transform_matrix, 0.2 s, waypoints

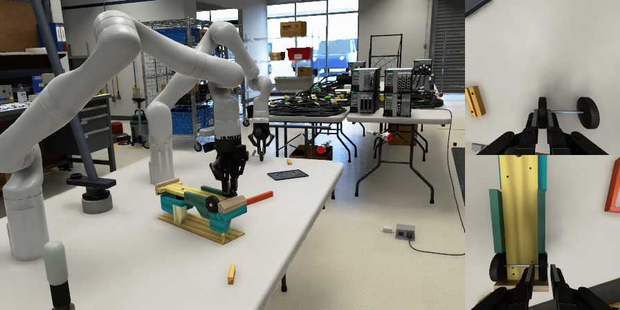R 519 -23 145, 0 0 -100, 35 94 0, 25. L 345 744 61, -1 0 -100, -98 -18 1, 11. Camera 990 -1062 509, -39 89 -24, 92 39 -4
right matrix: -0.937 0.348 -0.003 0.519 0.348 0.937 0.003 -0.023 0.004 0.002 -1.000 0.145; gripper: 0.025
left matrix: 0.178 -0.984 -0.005 0.345 -0.984 -0.178 -0.005 0.744 0.004 0.006 -1.000 0.061; gripper: 0.011

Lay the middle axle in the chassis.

right matrix: -0.938 0.348 -0.002 0.517 0.348 0.937 0.005 -0.029 0.004 0.003 -1.000 0.173
left matrix: 0.178 -0.984 -0.004 0.345 -0.984 -0.178 -0.002 0.737 0.001 0.005 -1.000 0.090; gripper: 0.000
